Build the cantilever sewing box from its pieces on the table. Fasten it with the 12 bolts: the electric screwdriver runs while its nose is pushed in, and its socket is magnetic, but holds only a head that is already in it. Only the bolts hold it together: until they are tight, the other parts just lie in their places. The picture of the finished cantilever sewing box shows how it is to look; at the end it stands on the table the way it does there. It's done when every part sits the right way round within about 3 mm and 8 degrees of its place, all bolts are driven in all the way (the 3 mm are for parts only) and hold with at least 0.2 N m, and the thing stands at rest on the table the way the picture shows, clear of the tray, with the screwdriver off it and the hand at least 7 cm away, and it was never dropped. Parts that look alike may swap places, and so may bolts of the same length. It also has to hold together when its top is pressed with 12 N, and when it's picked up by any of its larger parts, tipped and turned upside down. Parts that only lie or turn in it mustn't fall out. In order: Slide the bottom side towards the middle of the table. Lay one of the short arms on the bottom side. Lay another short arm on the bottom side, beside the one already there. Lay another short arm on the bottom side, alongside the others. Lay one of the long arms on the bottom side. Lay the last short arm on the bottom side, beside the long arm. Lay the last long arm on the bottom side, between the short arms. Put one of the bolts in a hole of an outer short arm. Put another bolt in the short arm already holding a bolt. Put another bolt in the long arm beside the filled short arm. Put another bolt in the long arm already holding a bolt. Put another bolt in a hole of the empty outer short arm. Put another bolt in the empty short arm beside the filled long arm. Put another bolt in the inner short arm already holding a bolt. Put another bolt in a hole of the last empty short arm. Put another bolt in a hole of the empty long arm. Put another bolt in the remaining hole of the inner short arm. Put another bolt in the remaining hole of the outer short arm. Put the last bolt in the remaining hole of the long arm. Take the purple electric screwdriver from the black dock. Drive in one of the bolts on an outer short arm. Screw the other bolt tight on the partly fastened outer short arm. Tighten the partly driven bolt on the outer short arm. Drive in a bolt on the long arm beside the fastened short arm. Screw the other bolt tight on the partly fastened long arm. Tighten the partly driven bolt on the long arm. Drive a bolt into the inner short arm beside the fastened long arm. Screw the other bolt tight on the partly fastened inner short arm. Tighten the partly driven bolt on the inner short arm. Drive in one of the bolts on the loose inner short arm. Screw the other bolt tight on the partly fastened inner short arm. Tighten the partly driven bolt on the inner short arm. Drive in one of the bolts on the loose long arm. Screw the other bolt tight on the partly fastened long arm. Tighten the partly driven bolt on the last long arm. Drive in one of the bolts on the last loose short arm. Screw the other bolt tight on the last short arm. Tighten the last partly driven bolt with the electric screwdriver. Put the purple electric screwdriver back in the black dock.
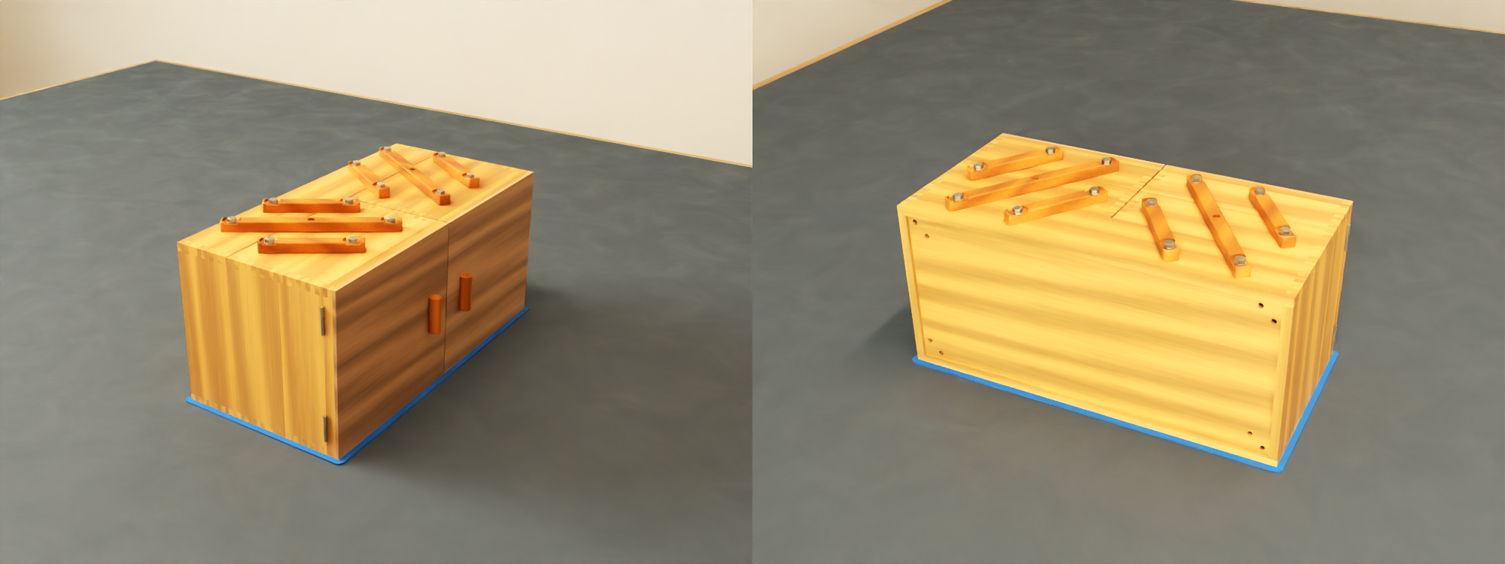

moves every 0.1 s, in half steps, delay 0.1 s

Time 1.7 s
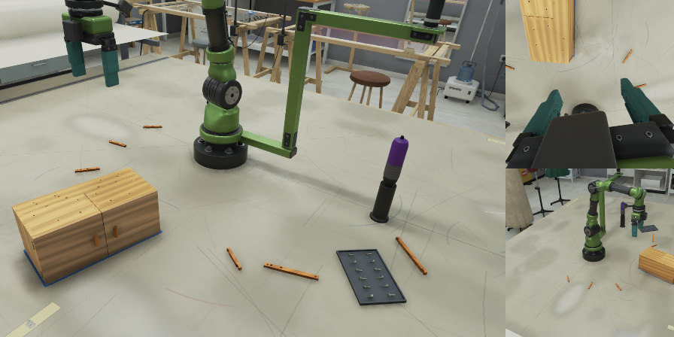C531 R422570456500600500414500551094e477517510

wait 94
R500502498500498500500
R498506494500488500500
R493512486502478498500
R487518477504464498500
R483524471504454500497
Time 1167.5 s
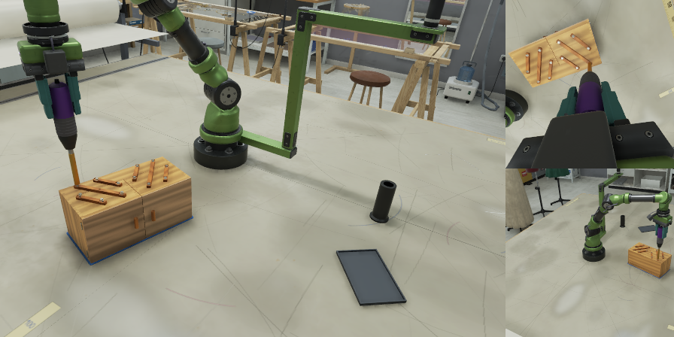C531 R418576423501600498417500444037e449531493

R500506498
R500508500
hold
hold
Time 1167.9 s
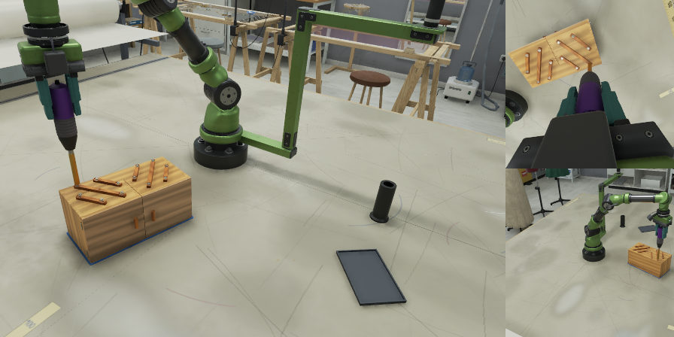C531 R418577423501600498417500444037e449531493

R500508498
hold
hold
hold
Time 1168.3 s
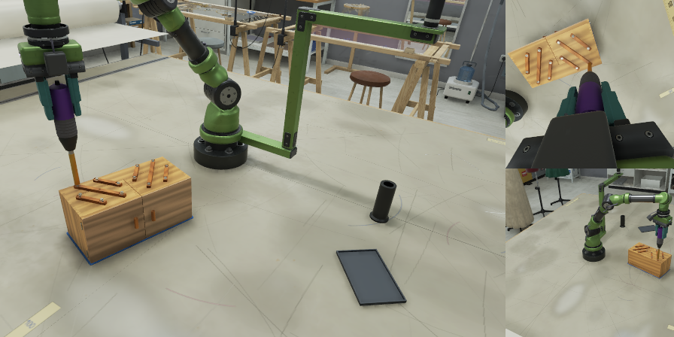C531 R418577423501600498417500444037e449531493

hold
hold
hold
hold
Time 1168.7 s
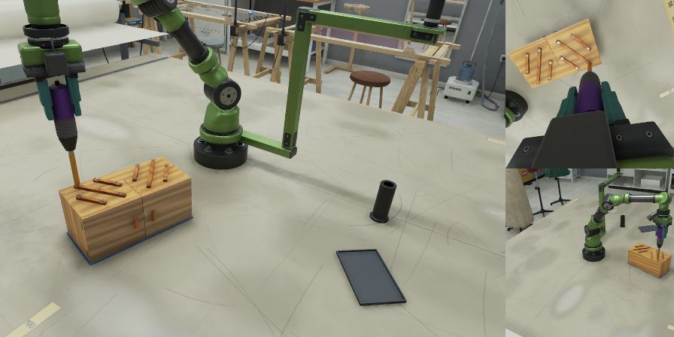C531 R418577423501600498417500444037e449531493

R500508500
hold
hold
R500508498
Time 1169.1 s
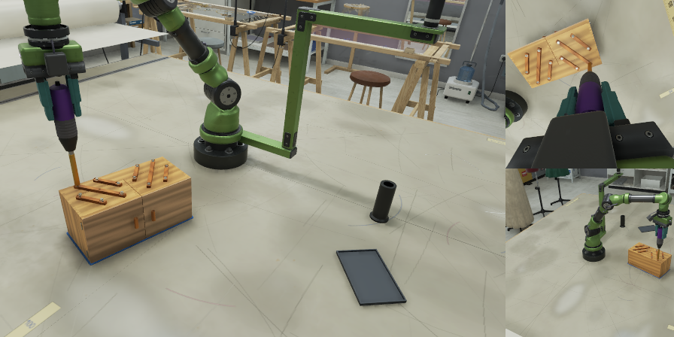C531 R418577423501600498417500444037e449531494

hold
R500508500
R500508500
hold
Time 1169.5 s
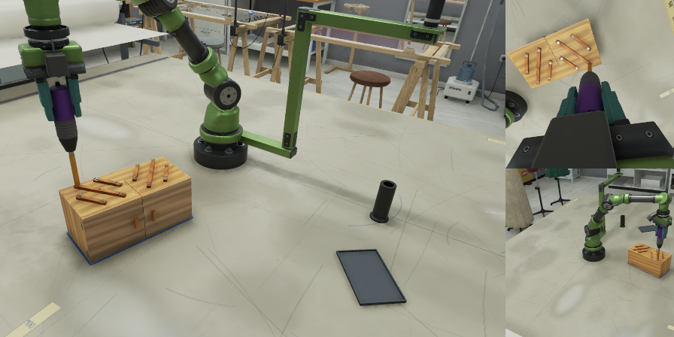C531 R418577423501600498417500444037e449531494

hold
hold
R500508500
hold
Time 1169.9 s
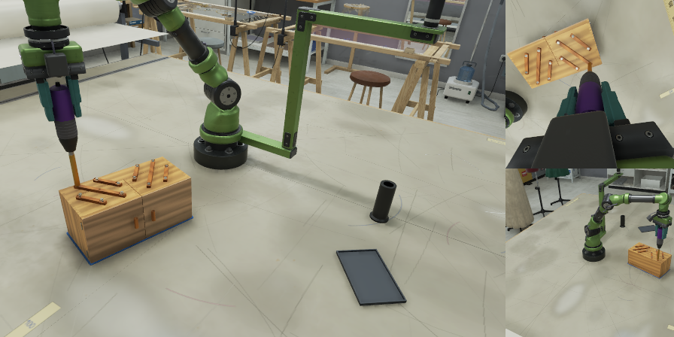C531 R418578423501600498417500444037e449531494

R500508498
R500510498
hold
hold
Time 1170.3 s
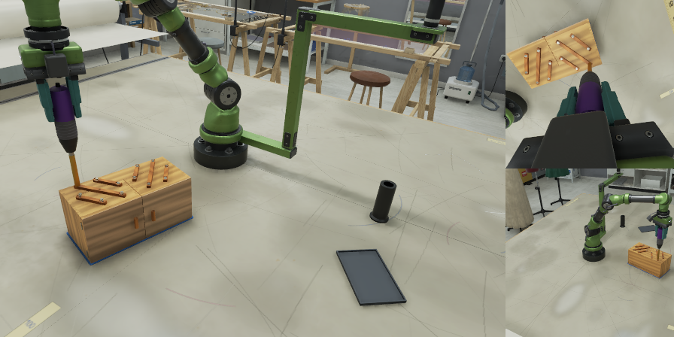C531 R418578423501600498417500444037e449531494

hold
hold
hold
R498508498
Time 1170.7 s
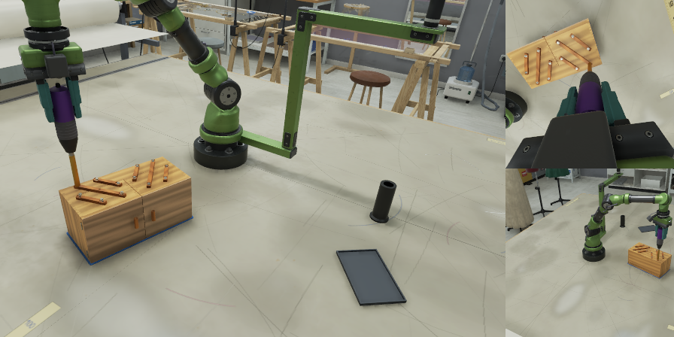C531 R418578423501600498417500444037e449531494

R498510500
hold
hold
hold
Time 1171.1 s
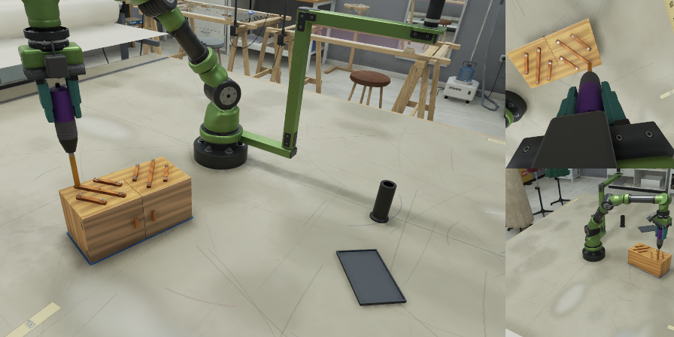C531 R417578423501600498417500444037e449531494

hold
hold
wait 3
R500508500
R500496498
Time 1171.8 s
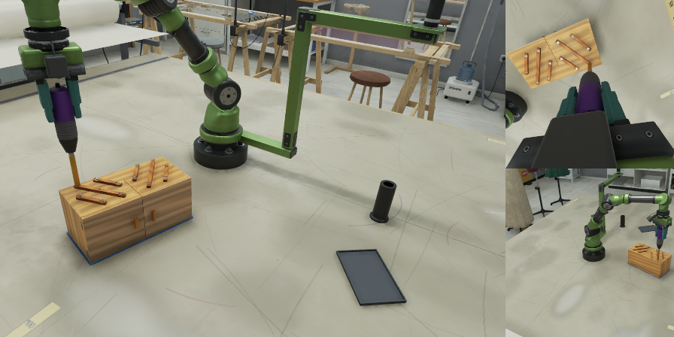C531 R417578423501600498417500444037e449531494

R502484498
R506476498
R518468495
R547476486
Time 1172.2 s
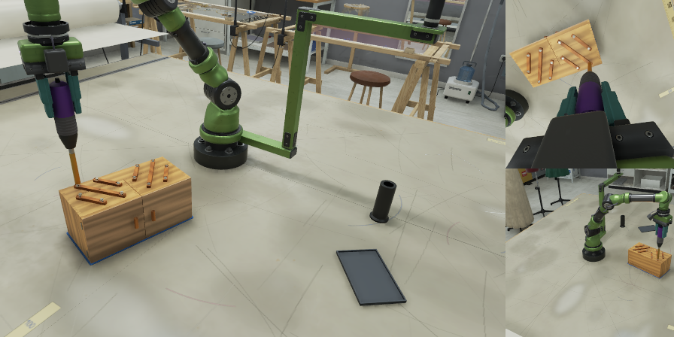C531 R418575422501600498417500444037e449531493

R577490478
R593496475e526486501
R591494475
R573496480
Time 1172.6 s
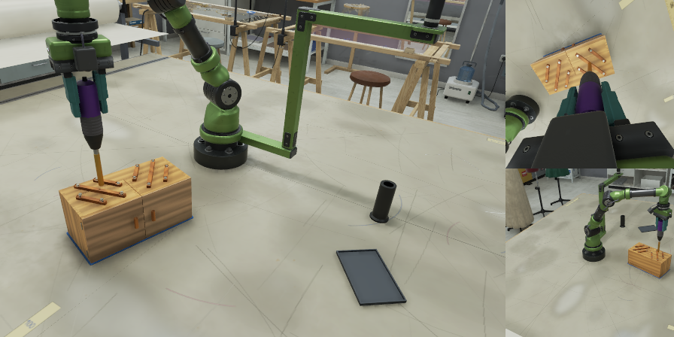C531 R435573418501600498417500444037e454528493

R553498487
R528498495
R510498497
hold
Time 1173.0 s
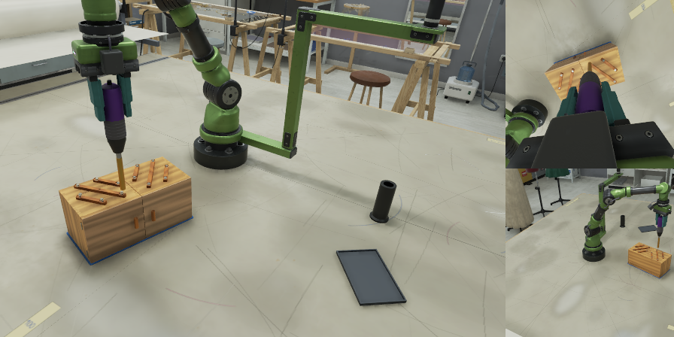C531 R444573416501600498417500444037e458527492

hold
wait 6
R498498502
R494500506
R492502508
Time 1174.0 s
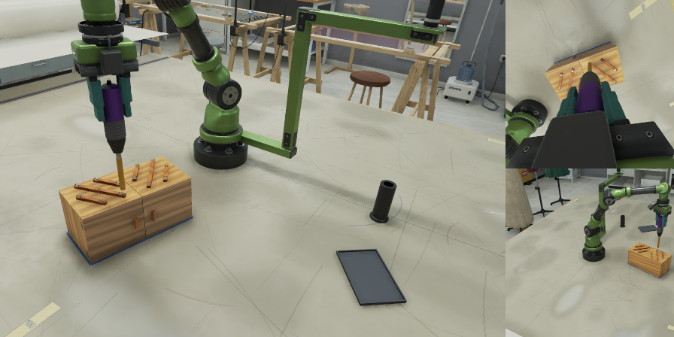C531 R444573416501600498417500444037e458527492

R492502508
R494504506
R498506504
R500506502
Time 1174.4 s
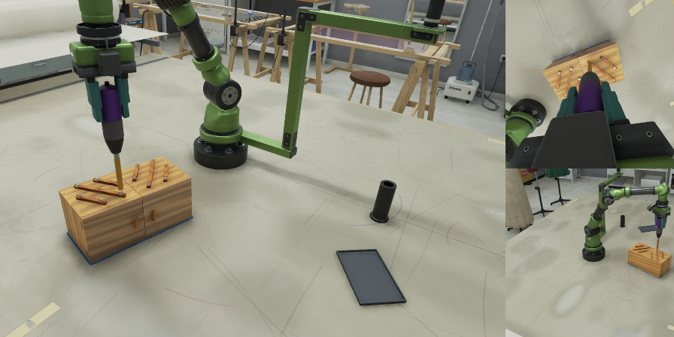C531 R442574417501600498417500444037e457526494

R500504500
R500504500
hold
R500502500
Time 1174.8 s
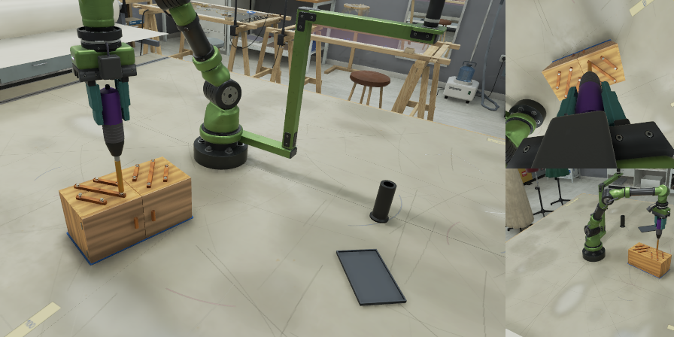C531 R442576417501600498417500444037e457526494

R500502500
R500504500
R500506502
R500508500
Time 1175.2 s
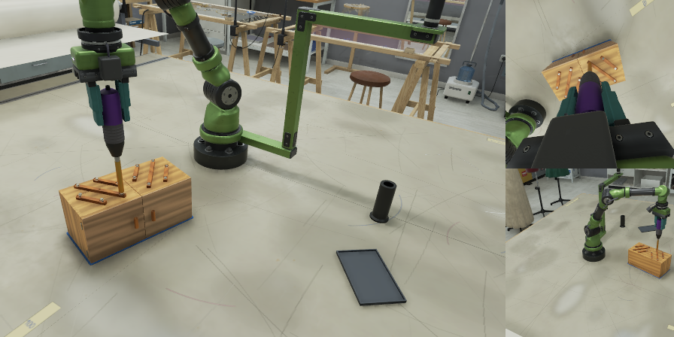C531 R442576417501600498417500444037e457526494

R500508500
R500510500
R498510500
R498510498
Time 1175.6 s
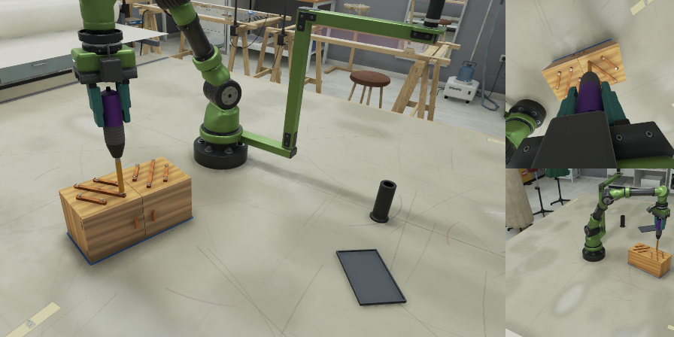C531 R443576417501600498417500444037e457526494

hold
R498508500
hold
R500508500
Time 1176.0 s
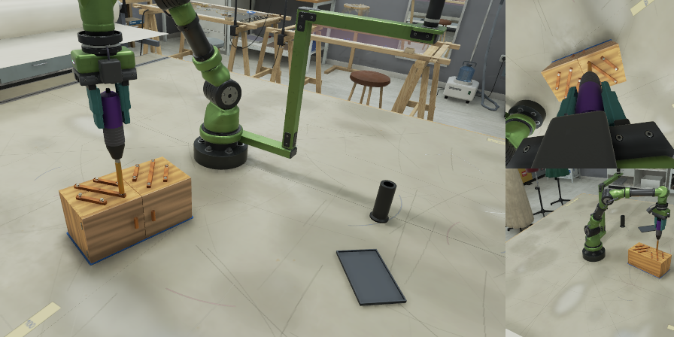C531 R442577417502600498417500444037e457526494

hold
R500508500
hold
R498508500
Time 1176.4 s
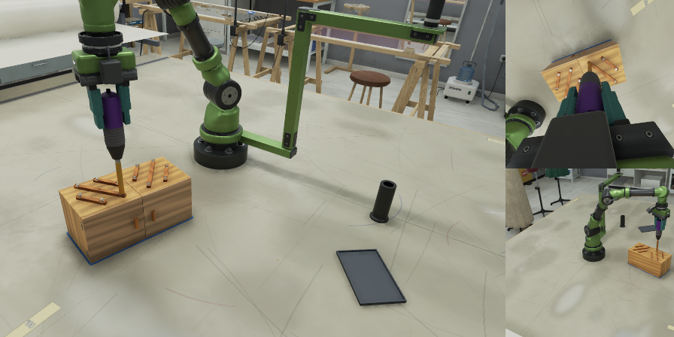C531 R442577417501600498417500444037e457526494

R498508498
hold
R500508498
hold
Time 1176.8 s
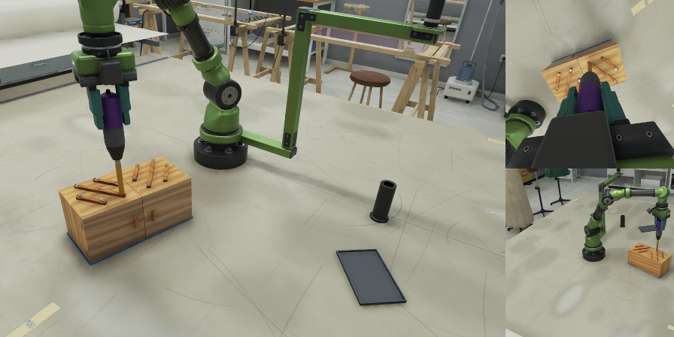C531 R442578417502600498417500444037e457526494

R500508500
hold
hold
R500508500
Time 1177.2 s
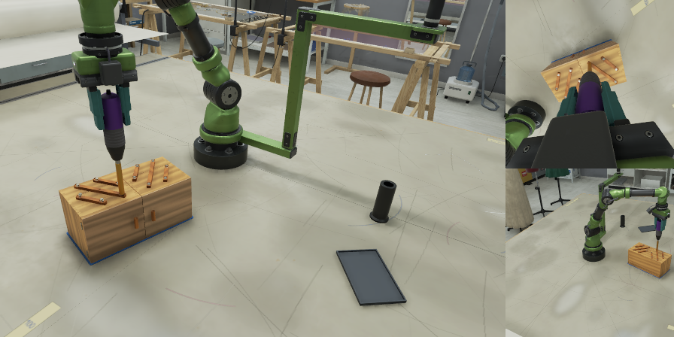C531 R442578417501600498417500444037e457526494

hold
R498508500
R498510500
hold
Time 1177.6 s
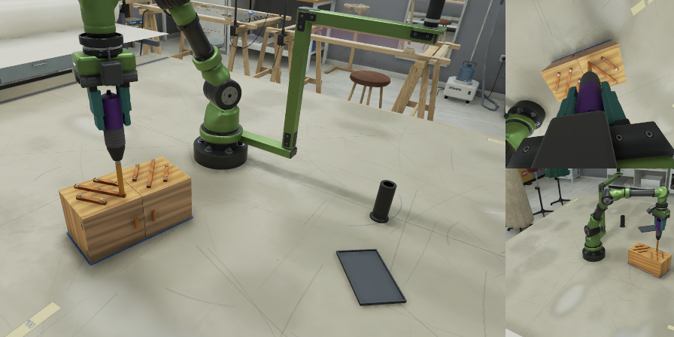C531 R442578417501600498417500444037e457526494

R498510500
R498512500
hold
hold
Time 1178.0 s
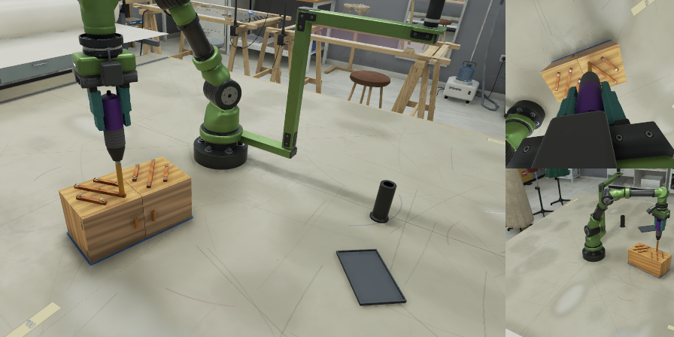C531 R443578417501600498418500443037e457526494

hold
hold
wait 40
R498504500
R500494500
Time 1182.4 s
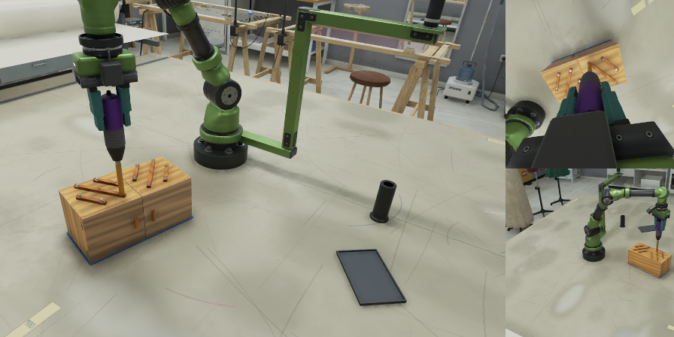C531 R442578417501600498417500444037e457526494

R500484500
R500476500
R491472486
R478480463
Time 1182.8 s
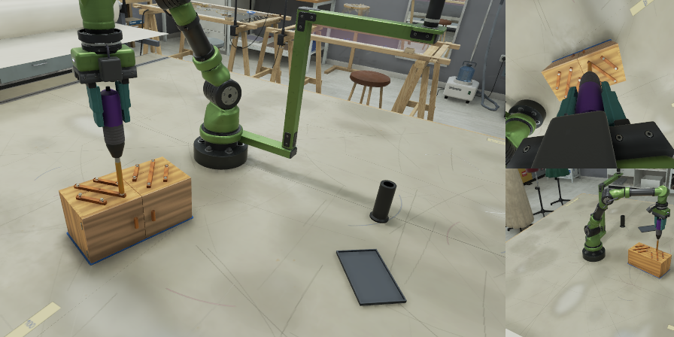C531 R442575418501600498417500444037e458526494

R472488453
R476494459
R485496475
hold
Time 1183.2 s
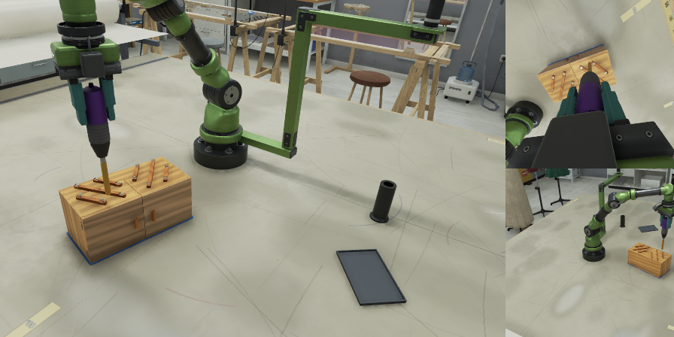C531 R438573409502600498417500444037e455532484

R498498498
hold
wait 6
R498498502
R492502506
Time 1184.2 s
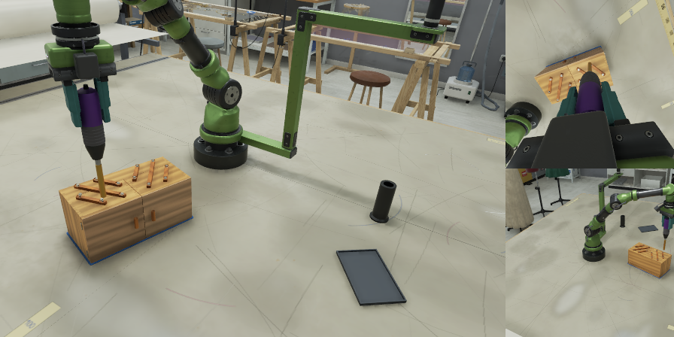C531 R437573408501600498417500444037e454533482

R487504511
R488506509
R496506504
R500504502
